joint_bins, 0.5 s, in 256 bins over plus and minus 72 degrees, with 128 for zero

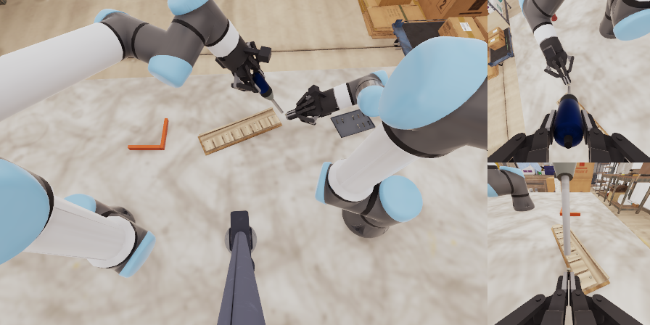R joints -22 -3 143 108 37 52, 402 -205 111, 0 86 -51, 100 0 0, 2. L joints 32 0 107 127 65 -78, 396 -67 295, 2 -52 -85, -91 35 -24, 36. Camera -100 -3 841, 41 -2 -91, -6 -100 0

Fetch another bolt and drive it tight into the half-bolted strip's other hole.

128 128 128 128 128 128 2 129 129 128 129 128 129 79
